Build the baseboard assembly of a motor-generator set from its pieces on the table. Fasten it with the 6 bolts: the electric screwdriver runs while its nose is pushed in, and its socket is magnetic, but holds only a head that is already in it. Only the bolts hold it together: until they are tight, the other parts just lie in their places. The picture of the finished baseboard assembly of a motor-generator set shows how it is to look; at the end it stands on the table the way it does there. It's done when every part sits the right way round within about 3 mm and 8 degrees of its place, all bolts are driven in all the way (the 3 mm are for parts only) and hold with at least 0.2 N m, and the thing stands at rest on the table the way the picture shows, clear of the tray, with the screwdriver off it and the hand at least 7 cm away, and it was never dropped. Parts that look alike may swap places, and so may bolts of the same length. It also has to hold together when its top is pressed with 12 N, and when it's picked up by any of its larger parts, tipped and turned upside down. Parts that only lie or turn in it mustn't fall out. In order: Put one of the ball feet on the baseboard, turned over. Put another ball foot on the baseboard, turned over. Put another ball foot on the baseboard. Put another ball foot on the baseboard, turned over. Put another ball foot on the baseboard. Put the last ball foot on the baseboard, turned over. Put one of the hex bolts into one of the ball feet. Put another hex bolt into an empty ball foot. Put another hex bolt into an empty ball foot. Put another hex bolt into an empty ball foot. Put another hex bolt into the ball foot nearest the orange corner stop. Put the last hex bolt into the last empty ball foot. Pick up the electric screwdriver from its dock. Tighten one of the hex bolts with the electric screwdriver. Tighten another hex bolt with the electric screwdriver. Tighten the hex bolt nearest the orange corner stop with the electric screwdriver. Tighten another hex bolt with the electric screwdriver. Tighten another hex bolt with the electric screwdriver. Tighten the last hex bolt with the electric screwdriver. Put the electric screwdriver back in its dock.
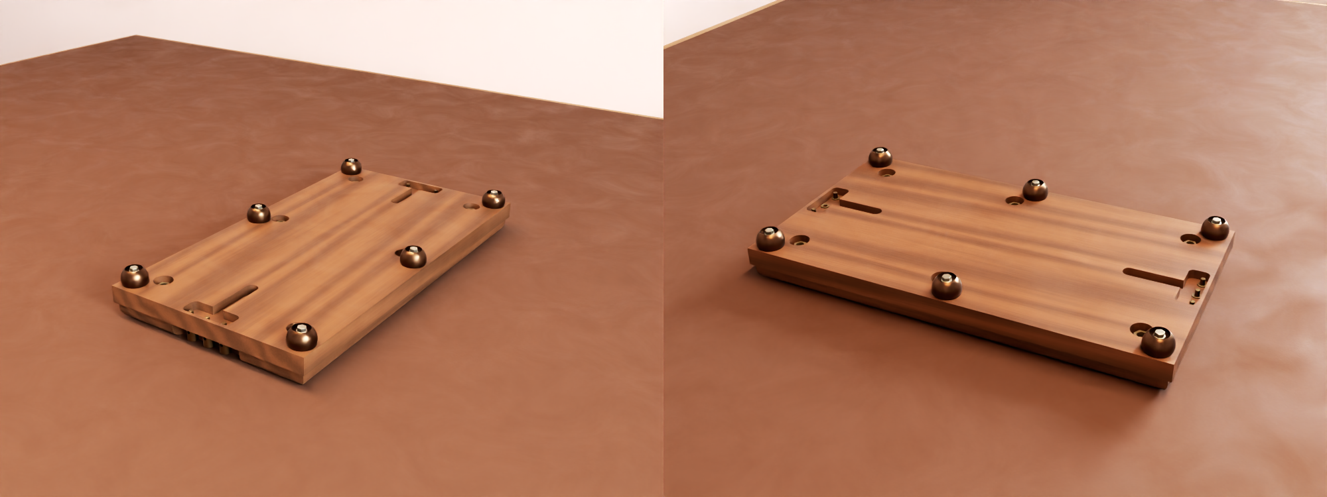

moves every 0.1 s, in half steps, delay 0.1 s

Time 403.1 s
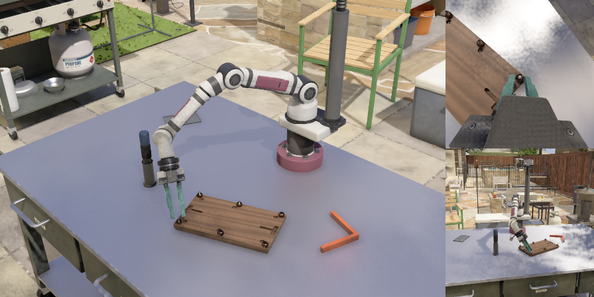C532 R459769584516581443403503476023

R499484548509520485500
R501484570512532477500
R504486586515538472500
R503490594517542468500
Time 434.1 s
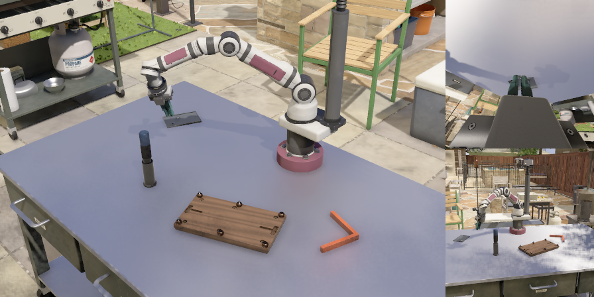C532 R444742700514592537401510513006

R502474397478480500500
R506478395476478498500
R507480391476476498500
R509484389474476499500
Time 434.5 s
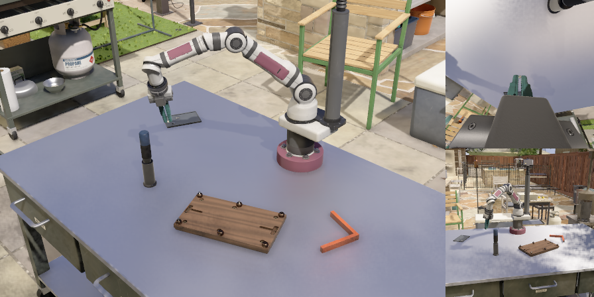C532 R445737677509597524401511494006

R513492388474476497500
R519496388473474495500
R523498389475474494500
R525502391475476492500
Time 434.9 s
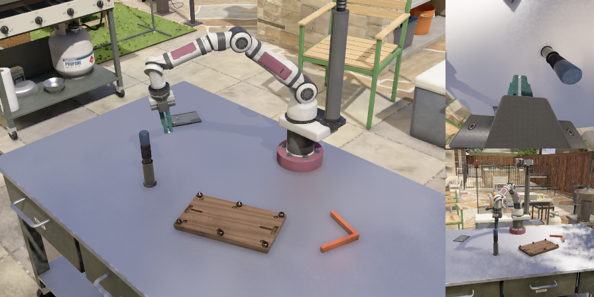C532 R449735653509599509404511473006

R528506393475476492500
R530508397475476490500
R532510400477476490500
R534514400477476490500
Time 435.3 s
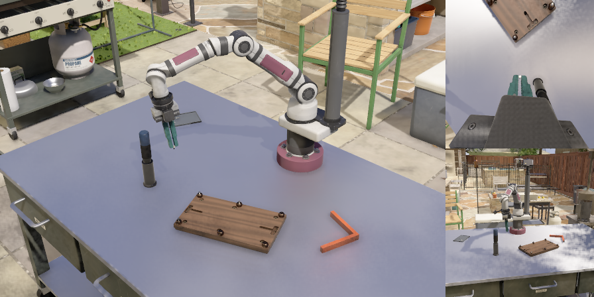C532 R455737631515599494412511455006

R538518396477476490500
R542524395477476488500
R546528397479476488500
R549532401479478488500
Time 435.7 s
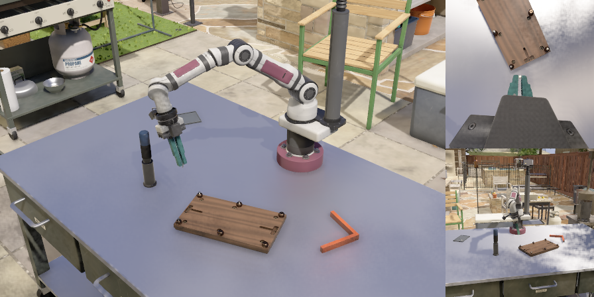C532 R464742609526595484422510438006

R551536405479478486500
R552540411479478486500
R552544415479480488500
R554546418481482488500
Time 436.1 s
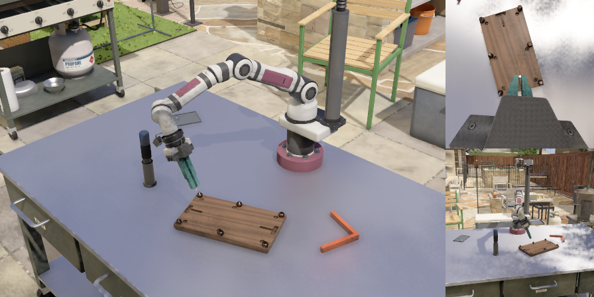C532 R475750589538589476435507425006

R556546420481482488500
R553548430483482490500
R549548443485486491500
R538544456487490493500
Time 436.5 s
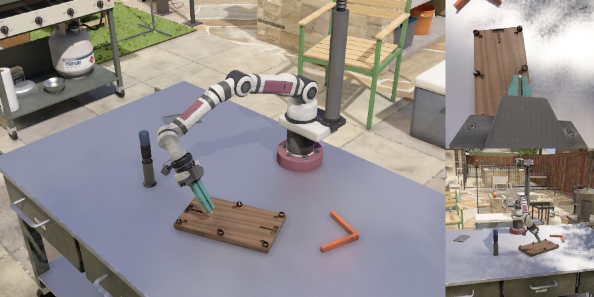C532 R487760574548583472446503416006

R525538467491494495500
R512530481494496497500
R505520491
R500510498
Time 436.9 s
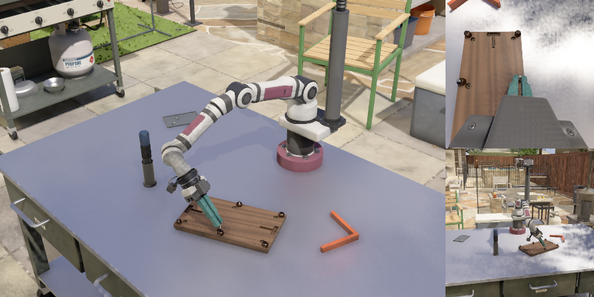C532 R490766570552580470449501414006

hold
hold
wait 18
R500504498498500498500
R500508496493500495500
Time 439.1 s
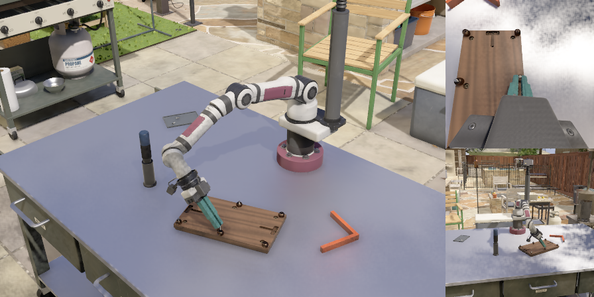C532 R490767569552580469449500414006

hold
hold
hold
hold
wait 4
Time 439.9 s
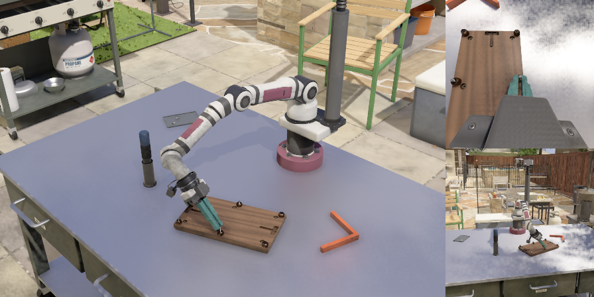C532 R490768569553578467449499414006

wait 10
R500502500
hold
R500504500
R500504500
R500506500
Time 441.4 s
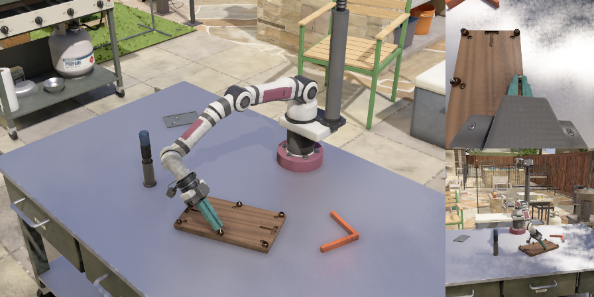C532 R490769569553578467449499414006

R500506500
R500508500
hold
hold
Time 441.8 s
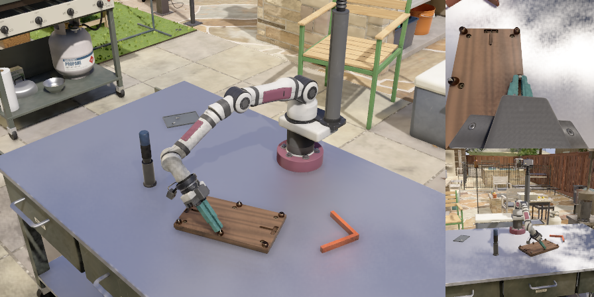C532 R490770569553578467449499414006

hold
hold
hold
hold
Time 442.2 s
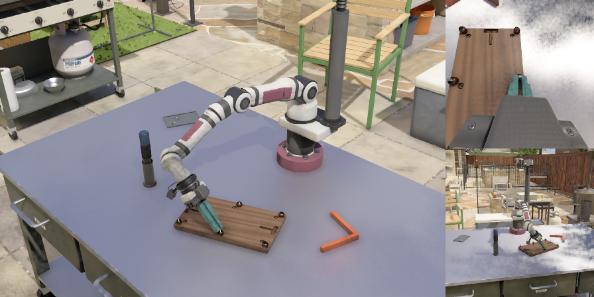C532 R490770569553578467449499414006

hold
hold
hold
hold
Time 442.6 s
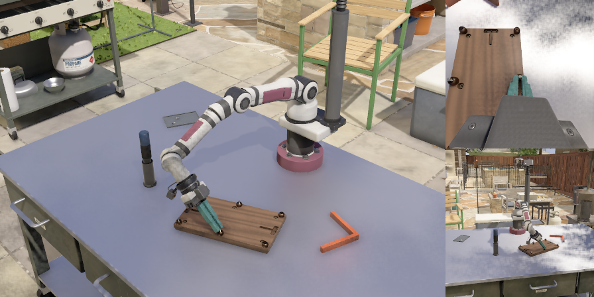C532 R490770569553578467449499414006

hold
hold
hold
hold
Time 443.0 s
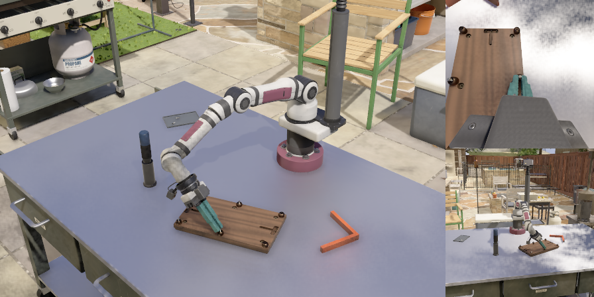C532 R490770569553578467449499414006

hold
hold
hold
R500500500500500500516
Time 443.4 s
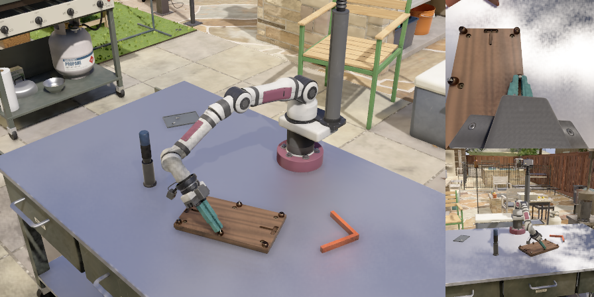C532 R490770569553578467449499414006

hold
hold
hold
hold
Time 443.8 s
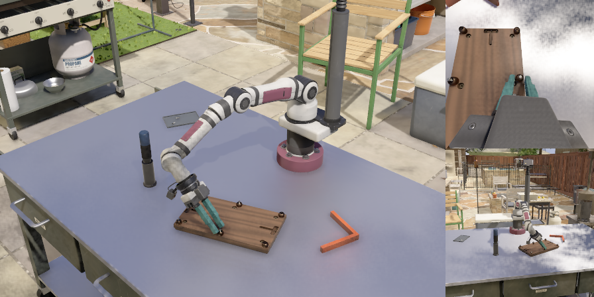C532 R490770569553578467449499414022

hold
hold
hold
hold
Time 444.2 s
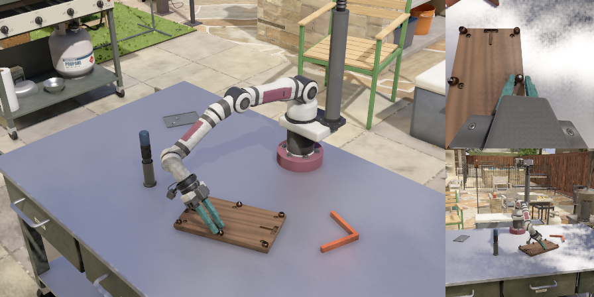C532 R490770569553578467449499414022

hold
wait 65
R500498500
R500492502
R497482506502502500496
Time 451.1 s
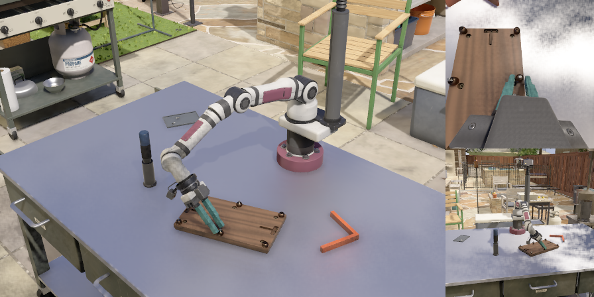C532 R490770569553578467449499414022

R489472515504504502500
R481462530506506501500
R471454549508510501500
R464450566510514503500
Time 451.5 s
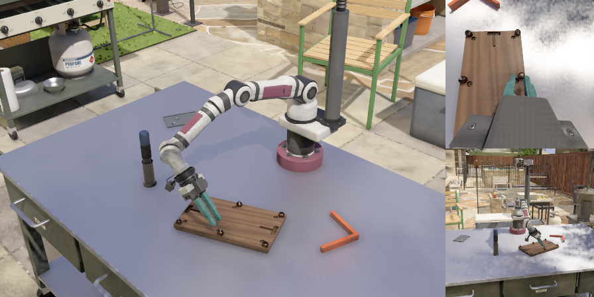C532 R487763574551579468445502416018

R457450575513518505500
R454452583515520505500
R452454589517520504500
R451458591517520504500
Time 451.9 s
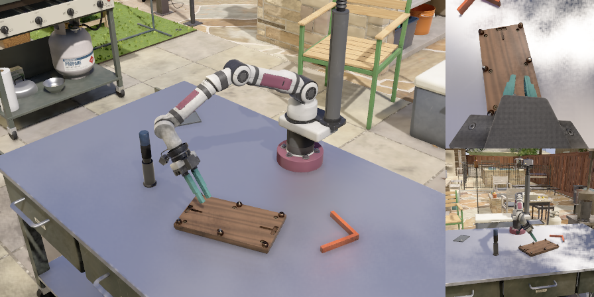C532 R478752591544584468433506426018

R454462587515518507500
R458466586515518507500
R461468594517522506500
R461470598517522506500
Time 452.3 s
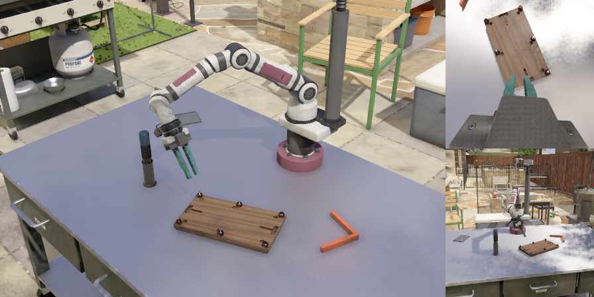C532 R468744610535589470422510438018

R459476596517522506500
R457480595519524506500
R461482592519524506500
R465486594517522504500
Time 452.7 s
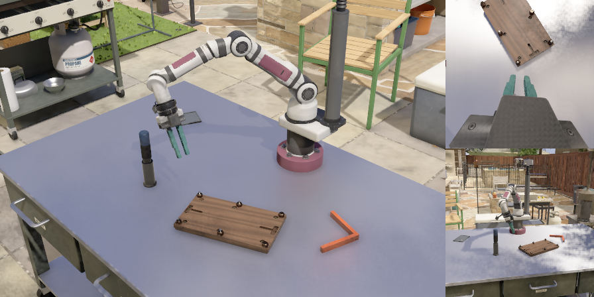C532 R460739631526594476412512454018

R464492600518524504500
R464496606519526506500
R467498610518524504500
R471504611520524502500
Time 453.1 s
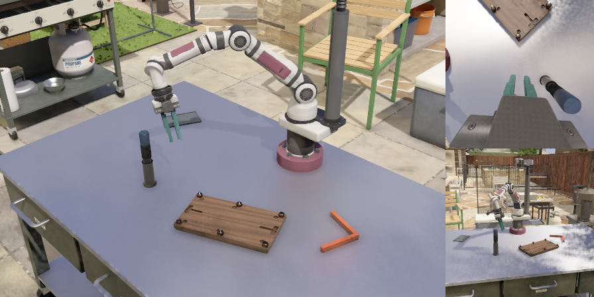C532 R452737653518597483405513472018

R472512607520526502500
R474518603518524502500
R476524599518522502500
R476528599518522502500
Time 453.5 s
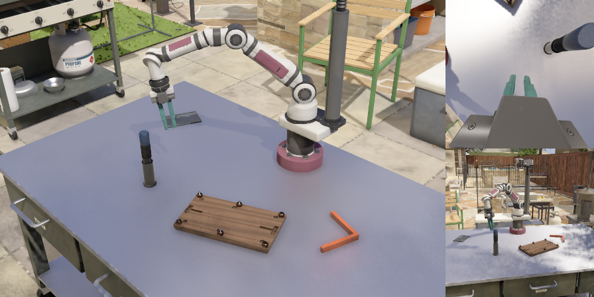C532 R447739675515599492401515492018

R476530601518522502500
R476532603518524500500
R480536604518524500500
R486538602516522502500
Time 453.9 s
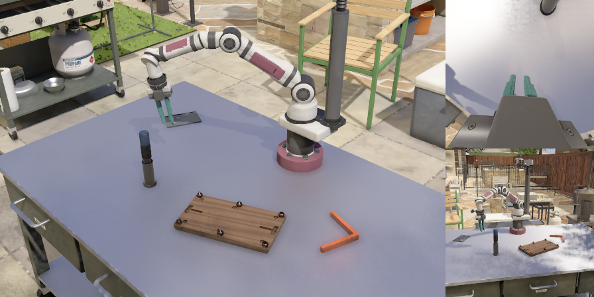C532 R442746697515599502402515511018

R488538600516520502500
R487540596516518502500
R487544596516518502500
R487548598516520502500
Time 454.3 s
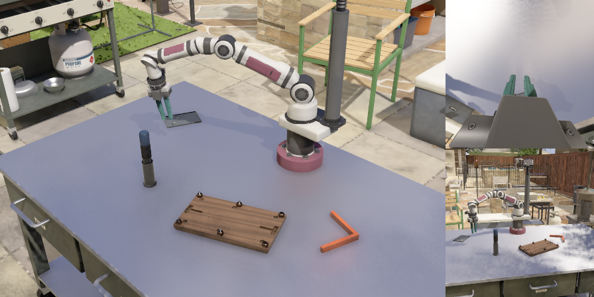C532 R440754718515598510404512527018

R489554597517520504500
R493556597517518504500
R499558593515518507500
R502554578513516507500
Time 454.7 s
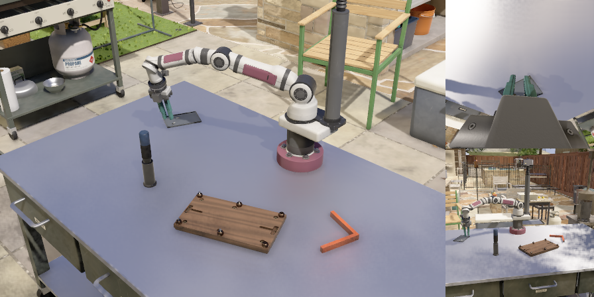C532 R438766738515597518409507542018

R502546560511512505500
R500536540508506503500
R500526524
R499514510504502502500
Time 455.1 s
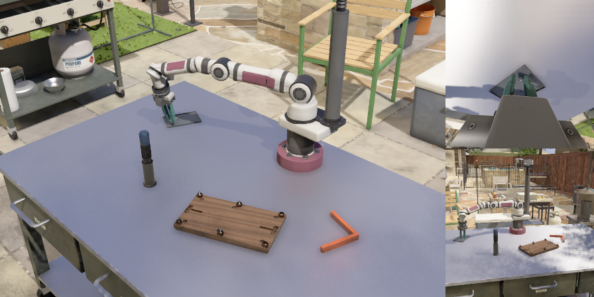C532 R439775750514596523413502549018

R498506504
hold
hold
hold
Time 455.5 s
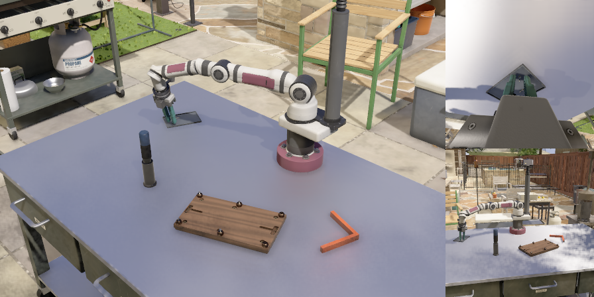C532 R439776751514596524413500549018

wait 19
R500500500500500500495
R500502502500498500500
R503504506
R505504508498498500500
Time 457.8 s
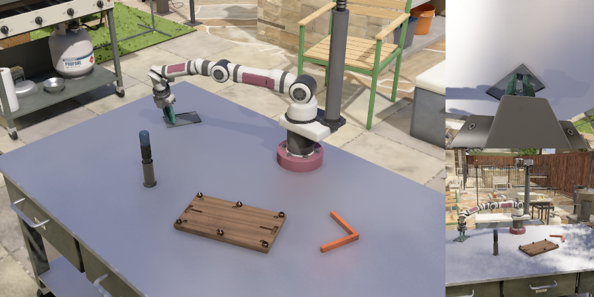C532 R439776751514596524413500548013

R505506508498496500500
R503506508
R503506506
R502508504
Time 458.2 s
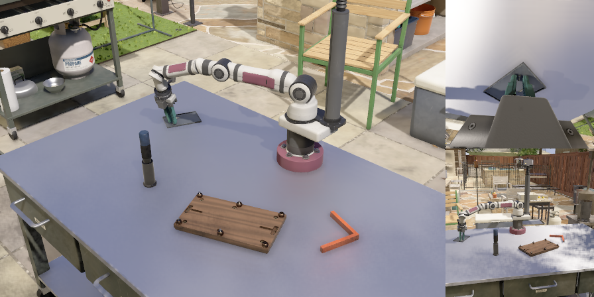C532 R440778752513596524412501547013

R502506504
R500506502
hold
R498504498
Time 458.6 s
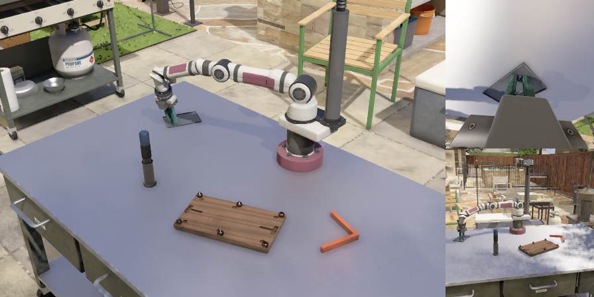C532 R440779753513596524412501547013

R498506498
R500508500500498500500
R500500500500500500500
hold
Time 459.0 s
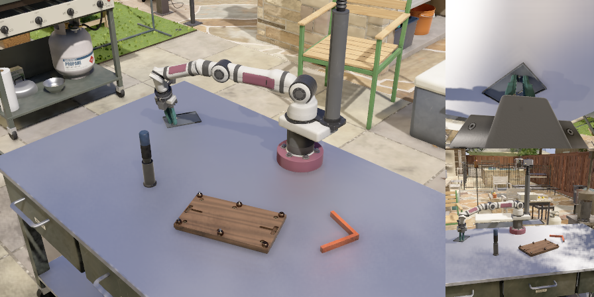C532 R440779753513596524412500547013

hold
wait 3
R502500500500500500487
hold
R500500500500498500500
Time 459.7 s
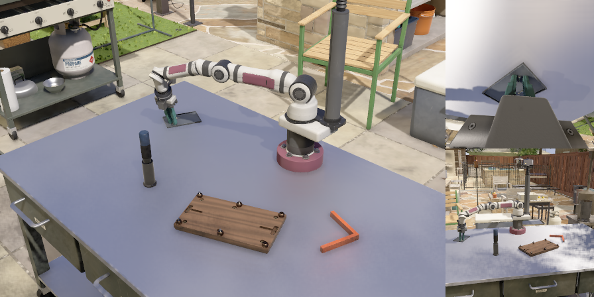C532 R440779753513596524412500547013

hold
hold
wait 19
R500496500
R502488502500498500500
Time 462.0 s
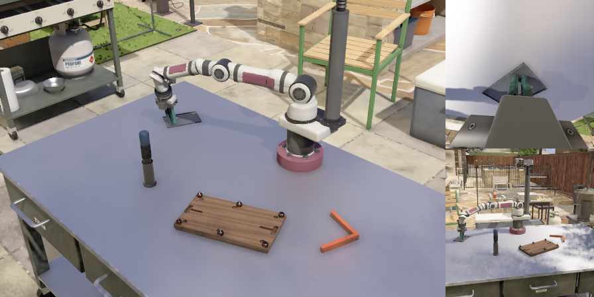C532 R440779753513596524411500546006

R507480505500494500500
R509474507500490500500
R513480509500484500500
R515492511502482498500
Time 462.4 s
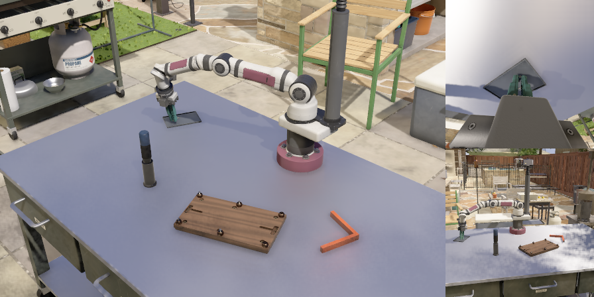C532 R442775754511596525409500541006

R515506511500482498500
R513518509500486500500
R509520507500490500500
R504514504
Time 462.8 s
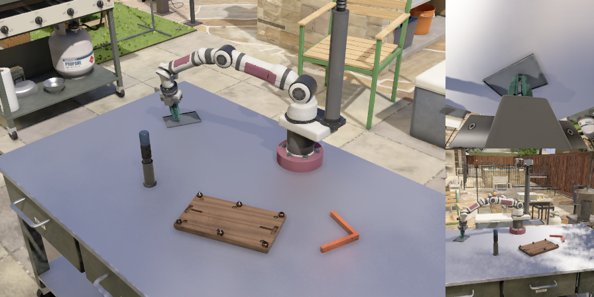C532 R445777756509596526404500530006

hold
R500502500
hold
hold
hold
